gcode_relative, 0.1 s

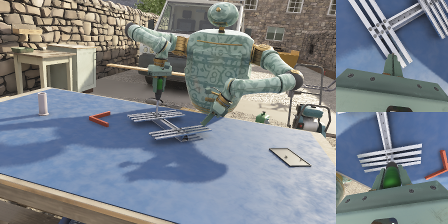R 467 -212 177, 0 1 -100, 82 -57 0, 34. L 528 50 76, 3 -51 -86, -99 -11 3, 2. Base. Camera 1591 231 457, -90 -31 -31, -35 93 9

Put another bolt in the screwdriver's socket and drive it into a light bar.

T1 G91 G1 X0.0 Y0.0 Z0.0 A0.0 B0.0 C0.0 S24.5
T2 G91 G1 X0.5 Y-24.6 Z-0.2 A-1.8 B-0.5 C-0.4 S0.0
